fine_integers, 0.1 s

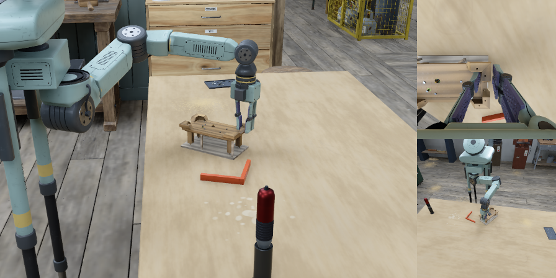R 741 238 91, 0 -1 -100, 82 -57 0, 25. Base. Camera 518 -1359 760, 6 91 -41, 100 -7 0
74068,23804,9137,27742,14613,-116,2487,0,0,0

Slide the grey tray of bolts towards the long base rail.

74067,23804,9737,27741,14616,-116,2485,-4,16,3
